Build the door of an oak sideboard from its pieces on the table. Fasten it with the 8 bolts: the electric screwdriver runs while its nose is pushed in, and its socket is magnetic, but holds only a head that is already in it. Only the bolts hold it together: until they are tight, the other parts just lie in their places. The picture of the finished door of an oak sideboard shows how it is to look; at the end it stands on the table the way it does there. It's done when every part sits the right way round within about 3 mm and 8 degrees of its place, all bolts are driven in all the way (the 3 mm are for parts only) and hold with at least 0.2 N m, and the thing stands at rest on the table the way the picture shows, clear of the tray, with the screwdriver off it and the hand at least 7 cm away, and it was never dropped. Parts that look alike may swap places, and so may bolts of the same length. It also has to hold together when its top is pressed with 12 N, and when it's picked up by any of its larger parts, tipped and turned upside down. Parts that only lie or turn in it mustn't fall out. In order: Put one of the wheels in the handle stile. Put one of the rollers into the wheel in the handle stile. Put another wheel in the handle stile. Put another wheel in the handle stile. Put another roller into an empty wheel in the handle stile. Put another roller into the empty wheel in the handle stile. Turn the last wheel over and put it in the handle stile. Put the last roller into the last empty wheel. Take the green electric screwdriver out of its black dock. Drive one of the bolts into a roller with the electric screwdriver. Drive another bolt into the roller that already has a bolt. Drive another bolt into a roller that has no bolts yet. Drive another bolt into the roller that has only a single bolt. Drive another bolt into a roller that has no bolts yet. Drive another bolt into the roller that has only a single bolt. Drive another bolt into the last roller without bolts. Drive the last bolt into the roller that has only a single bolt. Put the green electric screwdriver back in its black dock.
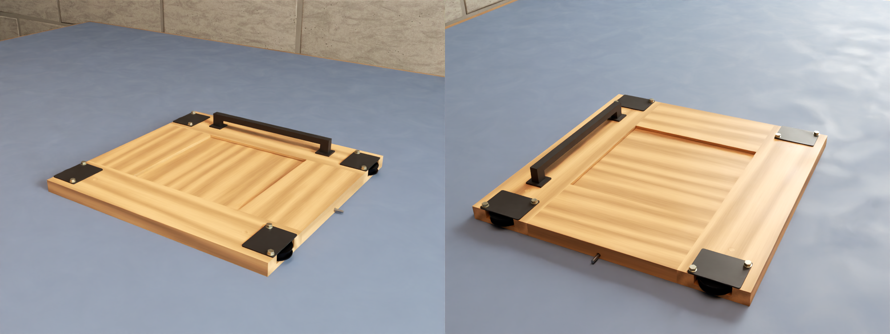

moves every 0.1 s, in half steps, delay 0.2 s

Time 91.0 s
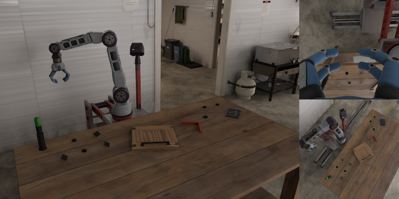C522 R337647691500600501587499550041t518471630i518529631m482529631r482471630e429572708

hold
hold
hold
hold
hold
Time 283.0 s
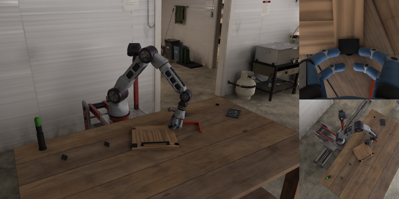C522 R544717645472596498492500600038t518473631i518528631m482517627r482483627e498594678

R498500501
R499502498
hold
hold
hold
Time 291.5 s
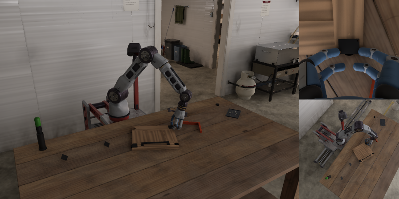C522 R544718645472596498492500600039t518473631i518528631m482517627r482483627e498594678

Rt500498500i500503499m500506501r500494501
Rt500496499i500505501m500511502r500489502
Ri500505501m500511502r500489502
Rt500499500i500502500m500508502r500492502
Ri500500498
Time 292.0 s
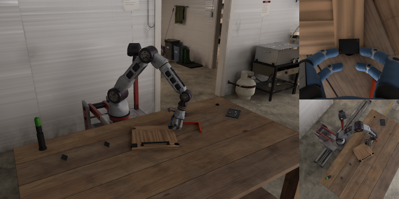C522 R544717645472596498492500600046t518469631i518531632m482524628r482476629e498594678

Rt500501500m500502501r500498501
Ri500499499
Ri500499500
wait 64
R500492500
R500484500
R493476495502504499500
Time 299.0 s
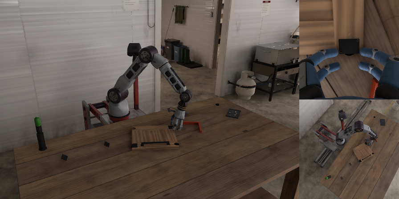C522 R544717645472596498492500600045t518470630i518531630m482530630r482470630e498594678

R481474489502510499500t500499500m500501500r500499500
R465474477501520497500i500501500m500502500r500498500
R448478465499530494500
R431478453498540492500t500499500
R418480448499544494500
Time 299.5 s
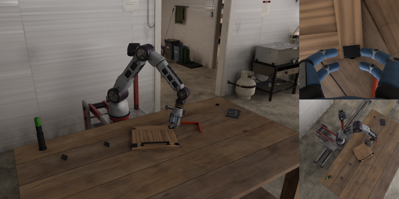C522 R539712643473596501500499600046t518469630i518531630m482531630r482469630e493591678

R412482447498546492500
R412482447497548493500
R414484446497548493500
R412488447497546493500
R411488447495546494500
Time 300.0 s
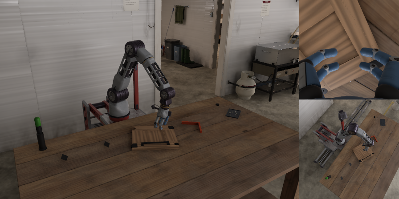C522 R516706629484598509545499590047t518468630i518532630m482532630r482468630e475584674

R411488447494546496500
R411490447494546496500
R411490447493546495500
R410490450491546495500
R410492450492546497500
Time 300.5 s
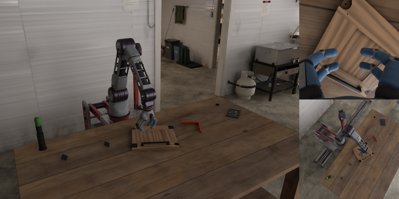C522 R491703615494599509578499562047t518468630i518532630m482532630r482468630e460580672

R410494450493546499500
R410496450493546499500
R409498453491546500500
R408498451491546500500
R408500451491546500500
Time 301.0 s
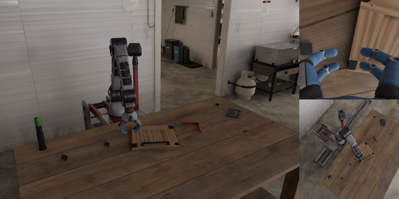C522 R469701603500600504596499527047t518468630i518532630m482532630r482468630e449578670

R406502452489546501500
R404504453490548503500
R404504453493548503500
R406504452491546504500
R408506455491546504500
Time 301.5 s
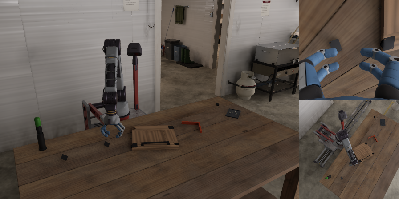C522 R441702589500600495598499479047t518468630i518532630m482532630r482468630e440579666

R408508455491548504500
R407508454492548506500
R407508454493548508500
R408508455493548508500
R409508457493548508500
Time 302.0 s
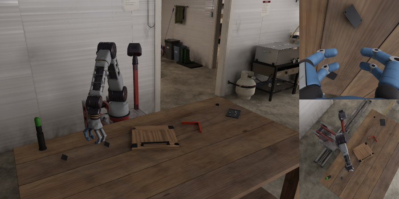C522 R415704576492599489579499439047t518468630i518532630m482532630r482468630e432583658

R409510459495548507500
R411514458495548507500
R411516458495548509500
R417518462497544508500
R428518466497538508500
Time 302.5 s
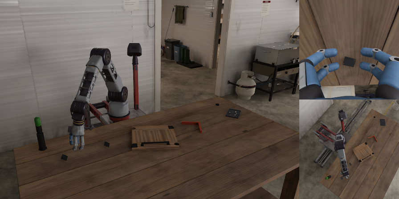C522 R390706565481598490544499410047t518468630i518532630m482532630r482468630e423591648

R442520472497532508500
R457520479498524505500
R471520485500516504500
R480520492
R492514497
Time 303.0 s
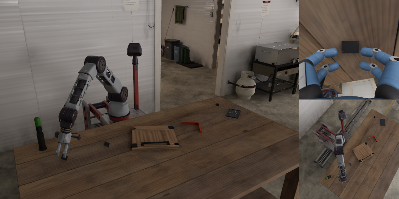C522 R374711558474596495516500401047t518468630i518532630m482532630r482468630e415601637

hold
hold
hold
hold
hold
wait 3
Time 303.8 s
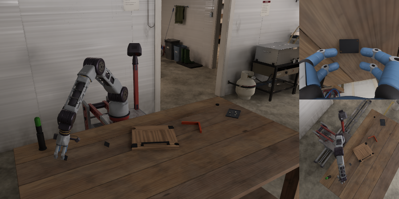C522 R372714557473596496513500401047t518468630i518532630m482532630r482468630e414603635

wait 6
R499502498
R497508499
R495512498500502500500
R495512498
R497508499
hold
hold
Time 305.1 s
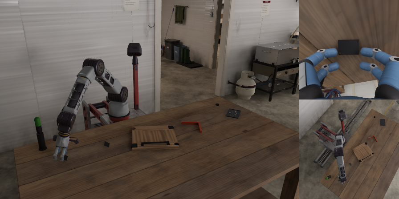C522 R371716557473596497512500401047t518468630i518532630m482532630r482468630e413604634

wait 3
Rt500502500i500498500m500498500r500502500
Rt500505500i500494500m500494500r500506500
Rt500509500i500491500m500491500r500509500
Rt500510500i500489500m500489500r500511500
Rt500501499i500498499m500500499r500501499
Rt500503498i500494497m500499499r500501499
Rt500505497i500491495m500498498r500502498
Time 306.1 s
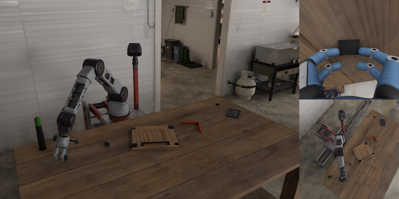C522 R371716557473596497512500401039t518473631i518528631m482525630r482475630e413604634

Rm500496498r500504498
Rt500508497i500489496m500494498r500506498
hold
hold
Rm500499500r500501500
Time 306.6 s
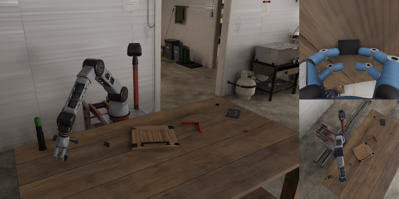C522 R371716557473596497512500401039t518472631i518528631m482520628r482480628e413604634

hold
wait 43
R500496500i500489497
R500484500t500508496
R504472500500496500500
R514468502499492498500i500488496
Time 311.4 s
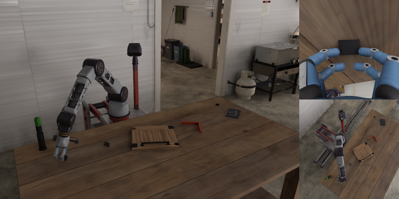C522 R371716557473596497512500401038t518473631i518528631m482517627r482483628e413604634

R531470505501484497500t500507497
R553470508502472495500
R576474510503460492500
R590476512503452492500i500488495
R596478512503450492500
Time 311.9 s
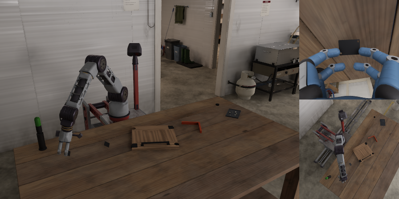C522 R376709557474596494522500402038t518474631i518528632m482517627r482483628e417599639

R597480513505450491500
R597484513507450492500
R599486513507450492500
R602488513507450492500
R603490517508450494500
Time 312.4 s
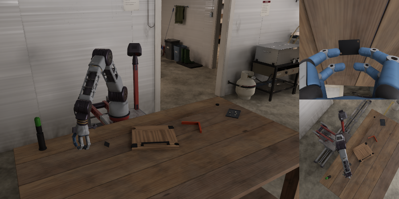C522 R404703560487598489566500424038t518474631i518528632m482517627r482483628e427591647

R603492517508450494500
R601490516508450494500
R599492517509450496500
R602494518510450497500
R603498520510452497500
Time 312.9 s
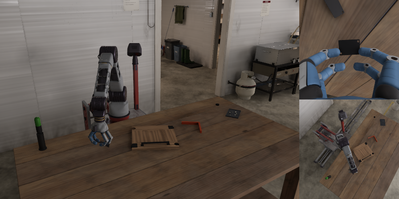C522 R432700564497600492593500463038t518474631i518528632m482517627r482483628e436588650

R599498521508452498500
R599500521508450498500
R601502521509450500500
R602504522510452502500
R601504525510452502500t500507498
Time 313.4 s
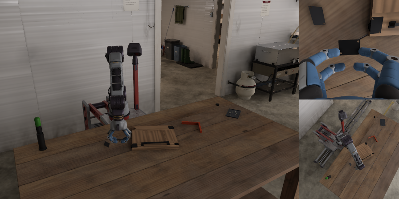C522 R456699569500600499600500504038t518474631i518528632m482517627r482483628e447588650

R600506523510450502500
R601508521508450503500
R602510522508450503500
R601508525507450505500
R600510528505452506500
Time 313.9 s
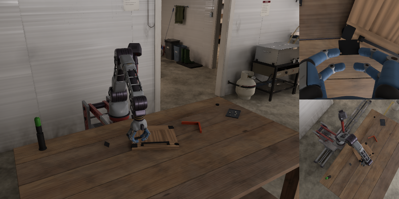C522 R487700575495600507585500553038t518474632i518528632m482517627r482483628e460592648

R599508526505452506500
R596508525505450506500
R600510528505450506500
R598514529503450507500
R596518529504450509500
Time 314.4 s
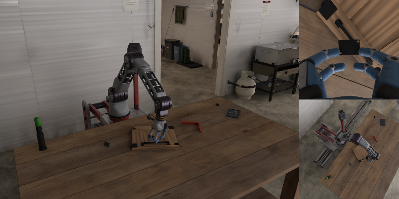C522 R513703582485598509552500586038t518473632i518528632m482517627r482483628e477598648

R592518529502452508500
R584522527501458506500
R568524521501464506500
R552528515500472504500
R535528512499480503500
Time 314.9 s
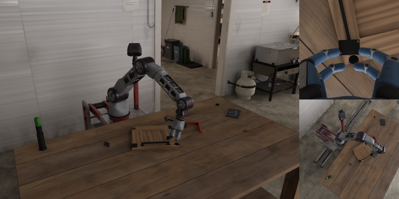C522 R539707589475597502509500600038t518473632i518528631m482517627r482483628e494607650

R518528505i499488495
R506522499i499488495
R500510500i499488495
Ri499488495
Ri499488495
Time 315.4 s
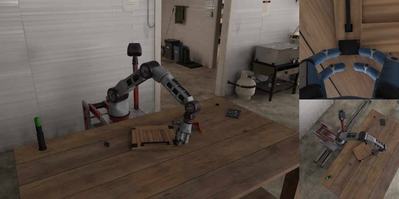C522 R547714591472596498494500600038t518473632i518528631m482517627r482483628e501613650

Ri499488495
Ri499488495
Ri499488495
Ri499488495
Ri499488495
Ri499488495
Ri499488495
Ri499488495
Ri499488495
Ri499488495
Ri499488495
Ri499488495
Ri499488495
Rt500507496i499488495
Ri499488495
Ri499488495
Ri499488495
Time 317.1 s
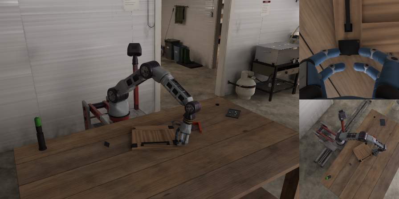C522 R547714591472596498494500600038t518473632i518528631m482517627r482483628e501613650

Ri499488495
Ri499488495
Ri499488495
Ri499488495
Ri499488495
R502502499i499488495
R502502499499498498500i499488495
R500504500i499488495
R500502500499500498500i499488495
Ri499488495
Ri499488495
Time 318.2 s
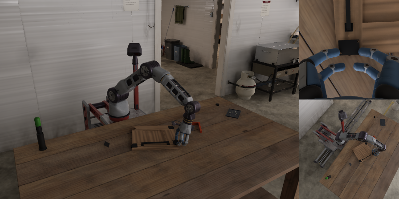C522 R547715591473596498493500600038t518473631i518528631m482517627r482483628e501613650

R500500500i499488495
Ri499488495
Ri499488495
R502502499i499488495
Ri499488495
Ri499488495
Ri499488495
R501500502i499488495
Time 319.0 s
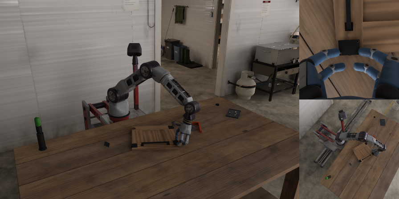C522 R547715591473596498494501600038t518473631i518528631m482517627r482483628e501613650

Ri499488495
R498502501i499488495
Ri499488495
Ri498488495
Ri498488495
Ri498488495
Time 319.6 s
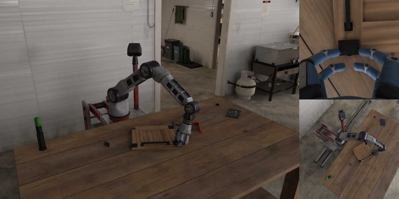C522 R547715591473596498494501600038t518473631i518528631m482517627r482483628e501613650

R500502500i498488495
Ri498488495
Ri498488495
Ri498488495
Ri498488495
Ri498488495
Rt500507497i498488495
Ri498488495
Ri498488495
Ri498488495
Ri498488495
Ri498488495
Ri498488495
Ri498488495
Ri498488495
Ri498488495
Ri498488495
Ri498488495
Ri498488495
Ri498488495
Ri498488495
Ri498488495
Ri498488495
Ri498488495
Ri498488495
Ri498488495
Ri498488495
Ri498488495
Ri497488495
Ri497488495
Ri497488495
Ri497488495
Ri497488495
Ri497488495
Ri497488495
Ri497488495
Ri497488495
Ri497488495
Ri497488495
Ri497488495
Ri497488495
Ri497488495
Ri497488495
Ri497488495
Ri497488495
Ri497488495
Ri497488495
Ri497488495
Ri497488495
Ri497488495
Ri497488495
Ri497488495
Ri497488495
Ri497488495
R500502500500502500500i497488495
R500506500i497488495
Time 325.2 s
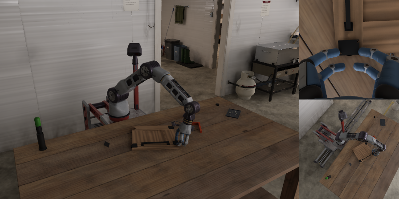C522 R547716591473596498494501600038t518473631i518528631m482517627r482483628e501613650

R500508500i496488495
R500506500i496488495
Ri496488495
R500502500i496488495
Ri496488495
